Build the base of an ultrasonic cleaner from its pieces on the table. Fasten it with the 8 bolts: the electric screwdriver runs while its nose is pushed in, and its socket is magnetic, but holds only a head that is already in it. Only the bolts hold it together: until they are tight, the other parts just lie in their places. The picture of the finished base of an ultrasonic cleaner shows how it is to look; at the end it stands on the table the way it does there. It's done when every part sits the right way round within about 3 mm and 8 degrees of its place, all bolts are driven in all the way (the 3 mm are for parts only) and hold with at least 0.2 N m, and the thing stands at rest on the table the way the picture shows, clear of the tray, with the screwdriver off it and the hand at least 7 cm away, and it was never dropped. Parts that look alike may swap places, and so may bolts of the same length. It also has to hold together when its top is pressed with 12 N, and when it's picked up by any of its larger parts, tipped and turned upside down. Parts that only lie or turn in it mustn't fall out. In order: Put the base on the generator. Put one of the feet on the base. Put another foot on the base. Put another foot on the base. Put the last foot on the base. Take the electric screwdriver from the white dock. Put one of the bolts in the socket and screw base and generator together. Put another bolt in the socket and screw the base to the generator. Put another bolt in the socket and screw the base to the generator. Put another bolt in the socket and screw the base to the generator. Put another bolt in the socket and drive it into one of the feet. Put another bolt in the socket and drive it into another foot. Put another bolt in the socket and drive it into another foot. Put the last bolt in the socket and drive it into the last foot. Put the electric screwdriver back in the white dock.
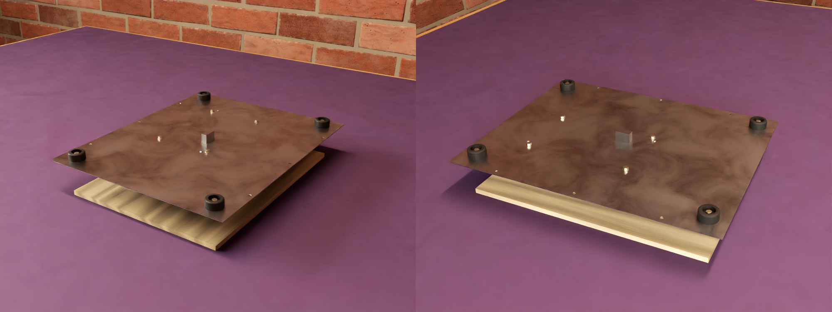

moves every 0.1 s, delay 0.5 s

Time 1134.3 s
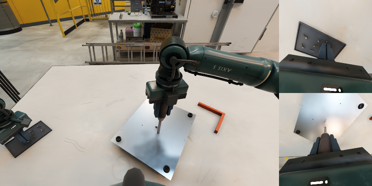C541 R516587322497600501598503521030e587545305 L377629317501600503466503406002e363547251

L500482500
L500482500
L500486500
R500504500 L500491500
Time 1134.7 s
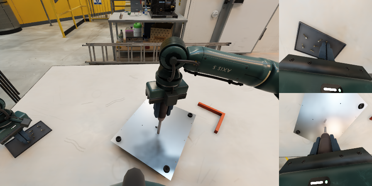C541 R516587322497600501598503521030e587545305 L377629317501600503466503406002e363547251

hold
hold
hold
hold
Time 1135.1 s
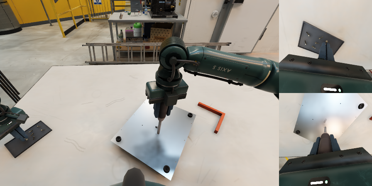C541 R516587322497600501598503521030e587545305 L377622317501600503466503406002e363546249

hold
R501504499
hold
hold
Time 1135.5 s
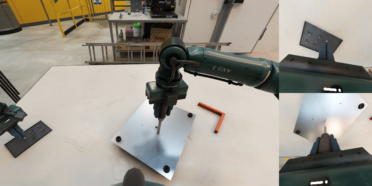C541 R516587322497600501598503521030e587545305 L377620317501600503466503406002e363545249

R500504500499500499500
hold
hold
hold
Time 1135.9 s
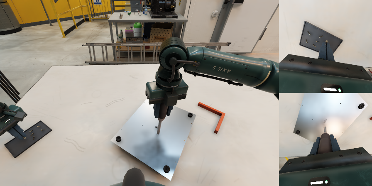C541 R516587322496600501598503521030e588545305 L377620317501600503466503406002e363545249

hold
hold
hold
hold
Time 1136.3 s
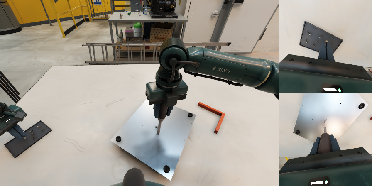C541 R516587322497600501598503521030e587545305 L377620317501600503466503406002e363545249

hold
hold
hold
hold
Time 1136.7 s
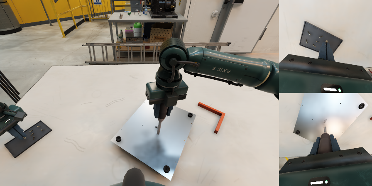C541 R516587322497600501598503521030e587545305 L377620317501600503466503406002e363545249

hold
hold
hold
hold
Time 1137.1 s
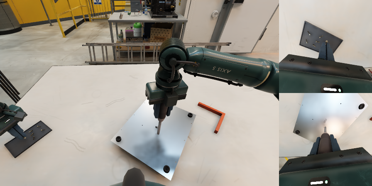C541 R516587322497600501598503522030e587545305 L377620317501600503466503406002e363545249

hold
hold
hold
hold
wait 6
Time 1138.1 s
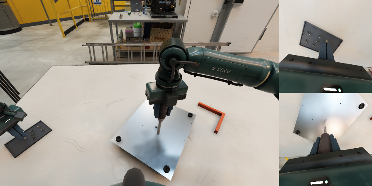C541 R516587322497600501598503521030e587545305 L377620317501600503466503406002e363545249

hold
hold
hold
hold
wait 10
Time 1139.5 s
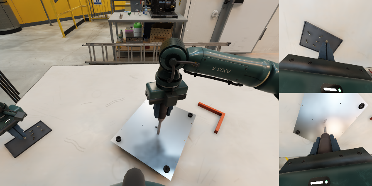C541 R516587322497600501598503521030e587545305 L377620317501600503466503406002e363545249

hold
hold
hold
hold
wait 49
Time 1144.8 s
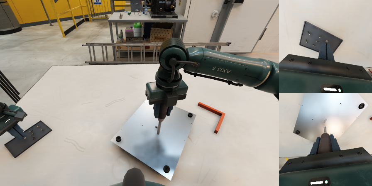C541 R516587322497600501598503521030e587545305 L377620317501600503466503406002e363545249

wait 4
L501500500
R500502499 L506498498499499498500
R500500499 L513496495498498495500
R501497500 L524494489498497491500
R501494500 L535492484497495487500
R501487500 L542489480495493484500
R498482498 L546487479495493482500
R490482495500500502500 L548488478495493480500
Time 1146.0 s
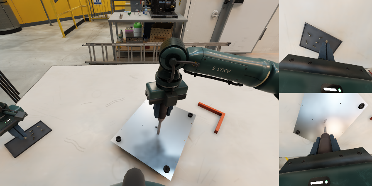C541 R516587322497600501598503521030e587545305 L379619316504600501468503405002e362545248

R479484490500500506500 L548489478496492480500
R466488483500500510500 L548490479497492480500
R456491478499500512500 L547492480497493481500
R452492476499500513500 L545494484497493482500
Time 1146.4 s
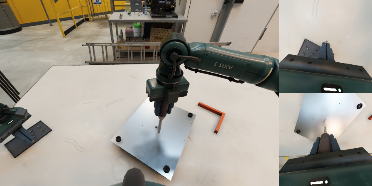C541 R516583322497600500598503521030e586543305 L397615308526597497477504403002e361545244

R451492476499500514500 L542495489498494484500
R451492476499500514500 L538498495499495486500
R452493476499500514500 L536500499500495488500
R456496478500500513500 L535502501500495489500
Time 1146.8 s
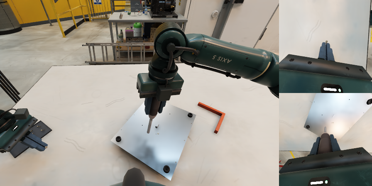C541 R502577316484599500597515521030e580542308 L417610299552585497489503401002e361544238

R463499482500501510500 L534502502500496490500
R476504490500501506500 L533502502500496490500e502504515
R488507497 L531501502500496491500
R497505500 L524500502500497493500
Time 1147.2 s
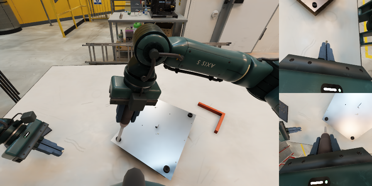C541 R481575305465594498592534521030e569545311 L434609296569572500498502400002e361545239

L515501501500498495500
L507501500
L502500500
hold
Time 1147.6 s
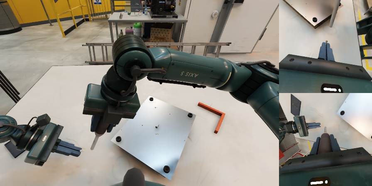C541 R470576300456590499588543520030e563548312 L449610297579561505505502400002e362548245

R500499500
hold
hold
hold
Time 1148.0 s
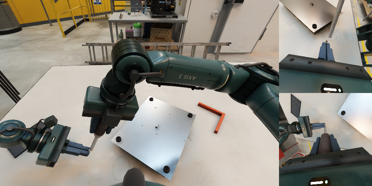C541 R470577300456590499588543520030e563548312 L453610298582558506506502400002e362549246

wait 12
R500500500
R499502501
R498503502
R497503502
R497503502
R498503501
R498503500
R498504500
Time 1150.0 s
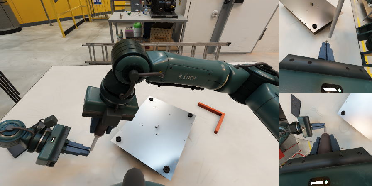C541 R470578300456590499588543520030e562548312 L453610298581558506506502400002e362549246

R498504500
R498504500
R498506500 L501498500
R497506500
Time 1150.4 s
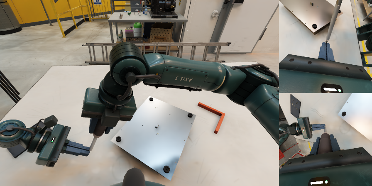C541 R469579301456590499588543520030e562549312 L453610298581558506506502400002e362549246

R498506500
R498506499500500500500
R499506500
hold
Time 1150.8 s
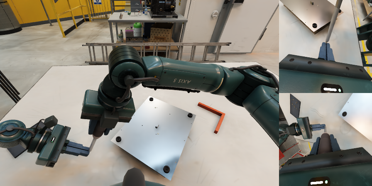C541 R468580301456590499588543520030e561550312 L452611298581558506507502400002e362549246

hold
R499503499
R499502499
R501500499
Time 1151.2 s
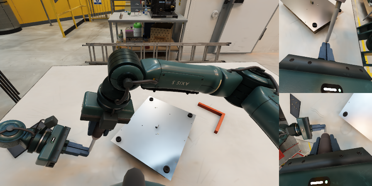C541 R467582301456590499588543520030e561551312 L452611297581558506506501400002e362549246

R502498499
R502498500
hold
hold
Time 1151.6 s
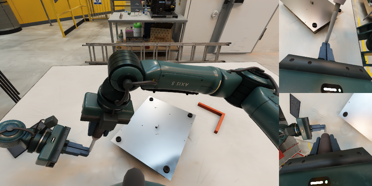C541 R467582301456590499588544520030e561551312 L452611298581559506506501400002e362549246

R500500499
hold
hold
hold
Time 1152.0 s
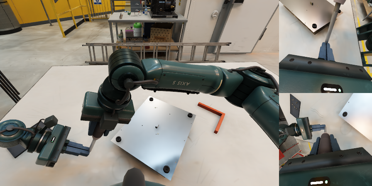C541 R468581301456590499588544520030e561550312 L453610298581558506506502400002e362549246

hold
hold
hold
hold
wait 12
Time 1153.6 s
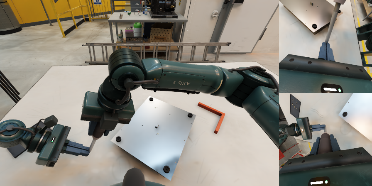C541 R468581301456590499588544520030e561550312 L453610298581558506506502400002e362549246

L500500500500500500515
L500500500500500500512
hold
R500499501
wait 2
L499500500
L495498499
R500498500 L489497499500499500503
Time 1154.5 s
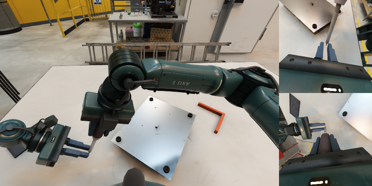C541 R468581301456590498588543520030e561550312 L453610298581558506506502400014e362549246

R502495500 L477496500499496503500
R507492503 L466496501499492507492
R519491511500500497500 L457497501498488511500
R530493519500500495500 L452500502497484514500
R537496526500500493500 L451502507496482515500e500493470
